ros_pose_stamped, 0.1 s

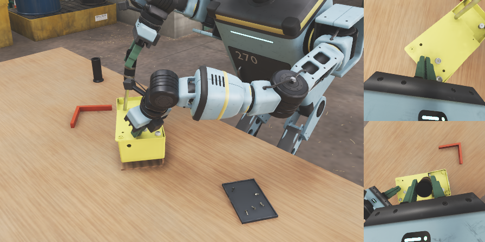R 568 -153 277, 43 -28 -86, -57 -82 -1, 33. L 657 -19 126, 1 -57 -82, -100 0 -1, 2. Base. Camera 1160 668 656, -61 -61 -51, -71 70 0
right_pose: {position: {x: 0.5681, y: -0.1530, z: 0.2766}, orientation: {x: 0.920, y: -0.287, z: 0.255, w: 0.074}}
right_gripper: {position: 0.0330}
left_pose: {position: {x: 0.6574, y: -0.0190, z: 0.1264}, orientation: {x: 0.674, y: -0.676, z: 0.214, w: 0.208}}
left_gripper: {position: 0.0022}
base: {forward: 0.0000, left: 0.0000, turn_left: 0.000}

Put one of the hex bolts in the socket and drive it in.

right_pose: {position: {x: 0.5727, y: -0.1542, z: 0.2765}, orientation: {x: 0.924, y: -0.286, z: 0.242, w: 0.077}}
right_gripper: {position: 0.0229}
left_pose: {position: {x: 0.6574, y: -0.0192, z: 0.1096}, orientation: {x: 0.677, y: -0.676, z: 0.204, w: 0.206}}
left_gripper: {position: 0.0061}
base: {forward: 0.0000, left: 0.0001, turn_left: 0.000}
